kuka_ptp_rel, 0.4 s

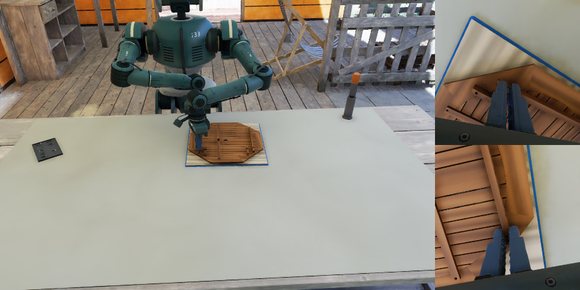R joints 85 3 -105 108 -107 80 -72, 322 59 33, 14 0 -99, 0 -100 0, 7. L joints 75 21 -86 86 -104 87 -8, 481 59 40, 1 -1 -100, -96 -29 -1, 5. Torso joints 324. Base. Camera 1610 95 793, -83 3 -55, 5 100 -1

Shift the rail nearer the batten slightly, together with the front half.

R: GRIP(0.0)
L: GRIP(0.0)
